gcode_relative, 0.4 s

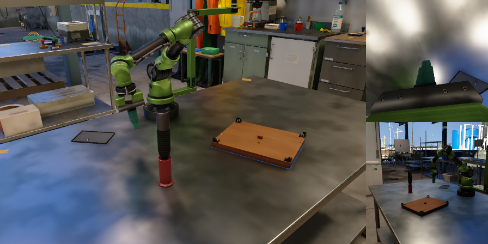R 214 -261 98, 6 14 -99, -25 -96 -15, 0. Camera 1079 -730 534, -71 57 -40, 63 78 -2

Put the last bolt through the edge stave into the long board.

G91 G1 X-83.4 Y-39.8 Z-6.7 A-3.6 B2.6 C-16.8 S0.0
